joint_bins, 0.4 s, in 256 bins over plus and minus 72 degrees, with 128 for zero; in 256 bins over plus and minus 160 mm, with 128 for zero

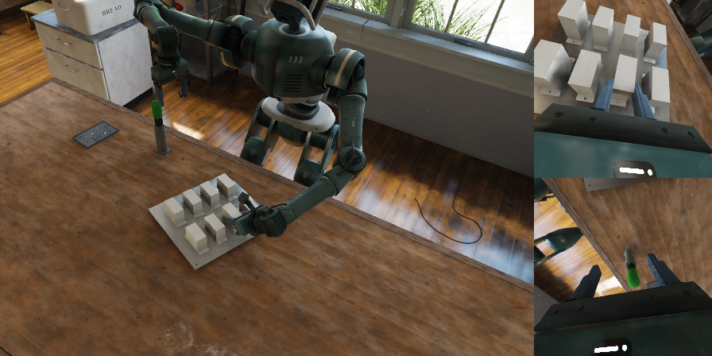R joints 125 61 -105 119 -68 95 -18, 371 -250 283, 1 0 -100, 96 -26 1, 82. L joints 65 28 -72 51 -58 83 -97, 531 111 65, -28 -73 -62, -93 36 0, 32. Torso joints 347. Base. Camera 1295 606 1091, -65 -34 -68, -51 86 5

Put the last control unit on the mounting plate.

128 128 128 128 128 128 128 189 128 127 128 124 129 129 126 0 128 128 128 128
